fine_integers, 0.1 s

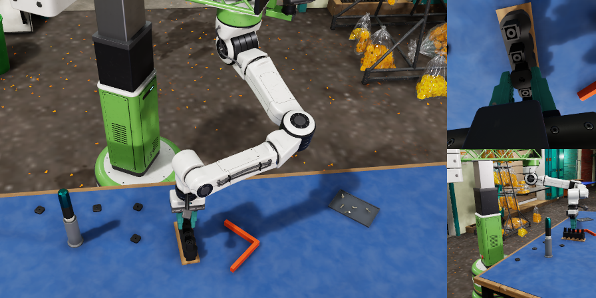R 366 -487 93, -1 -6 -100, 84 55 -4, 27. Base. Camera 751 -1339 1275, -23 69 -68, 93 36 5
36630,-48739,9305,14776,27415,-925,2691,0,0,0

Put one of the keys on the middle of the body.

36615,-48969,9272,14780,27409,-929,1747,19,8,2
